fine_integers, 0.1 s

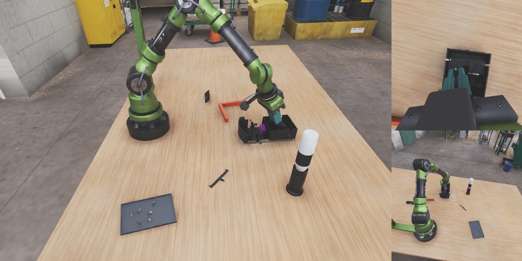R 496 -35 62, 38 18 -91, 42 -91 0, 10. Camera 260 -793 579, -7 80 -60, 100 5 -5
49641,-3510,6195,-29067,-6336,-6452,1011

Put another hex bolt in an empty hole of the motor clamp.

49123,-4969,10301,-29322,-4528,-6173,1011
